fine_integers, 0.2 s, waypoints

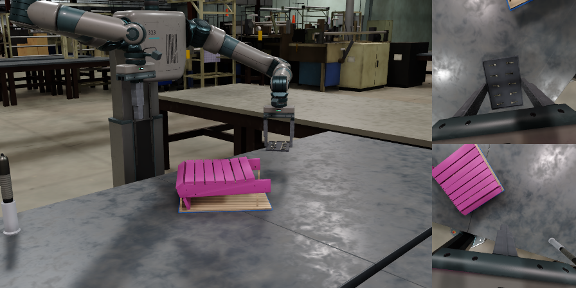R 509 -380 312, 0 0 -100, 18 -98 0, 0. L 526 307 98, 0 0 -100, -81 -59 0, 96. Base. Camera 1766 -1172 582, -72 65 -24, 67 74 -1
50872,-37963,31248,-31253,-2845,-10,0,52572,30663,9788,-27964,14228,-39,9578,0,0,0

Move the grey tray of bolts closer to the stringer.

50831,-37968,31265,-31250,-2844,-15,42,50667,26282,8806,-28756,12775,-54,8543,-7,-8,-5
